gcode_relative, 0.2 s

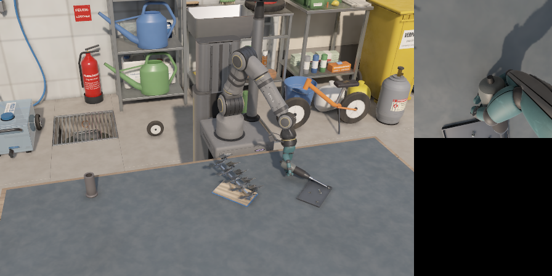R 449 132 805, 83 -13 -54, -50 23 -83, 2, tips 13 28 103, 18 44 104, 3 42 103. Base. Camera 1742 -602 1843, -82 24 -52, 27 96 1

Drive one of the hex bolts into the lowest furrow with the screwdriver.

G91 G1 X0.0 Y0.5 Z-0.9 A0.0 B0.0 C0.0 S0.0
